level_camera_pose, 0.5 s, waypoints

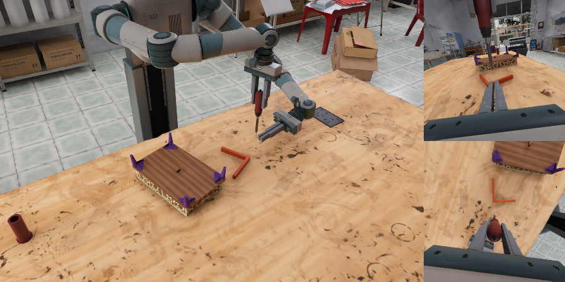R 179 677 1103, 0 100 0, -75 0 66, 36. L 208 860 1123, -82 20 -54, -55 0 83, 4. Base. Camera 1684, 0 62 79, 100 0 0
R545669526500600500425500566036 L552715531418520446445500583004 B500500500

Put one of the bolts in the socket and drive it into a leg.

R502664519500600500422500563000 L590711555441570460450506586007
